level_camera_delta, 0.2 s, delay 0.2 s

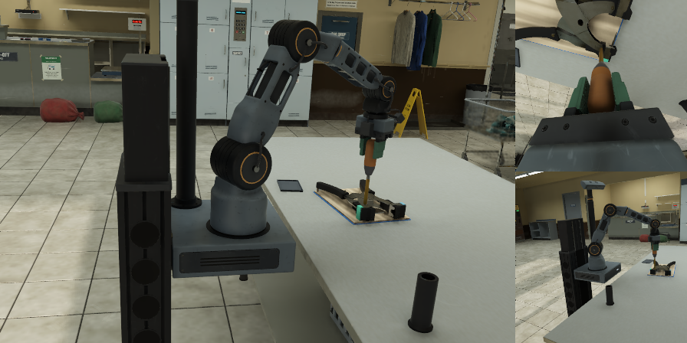R 348 360 1432, 0 100 0, 70 0 -71, 34. Base. Camera 567, 1 29 96, 100 -5 0

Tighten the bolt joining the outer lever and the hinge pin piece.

R500499500500500500490
